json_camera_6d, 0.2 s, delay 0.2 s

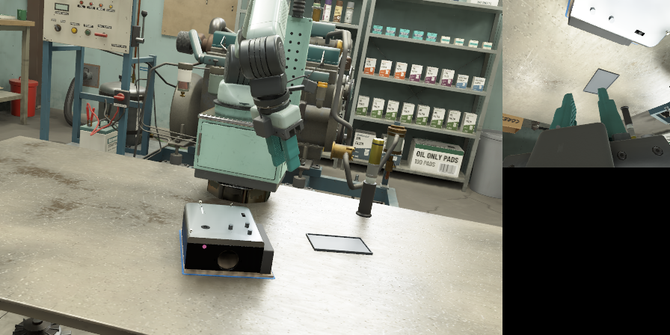R 70 -13 1087, 22 85 48, -65 -24 72, 32. Camera 501, 14 -96 -26
{"arm": {"position": [0.070, -0.013, 1.087], "rotation": [-0.730, 0.472, -0.494, -0.646, -0.242, 0.724], "gripper": 0.032}}

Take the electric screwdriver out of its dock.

{"arm": {"position": [0.158, -0.029, 1.129], "rotation": [-0.486, 0.507, -0.712, -0.867, -0.177, 0.466], "gripper": 0.040}}
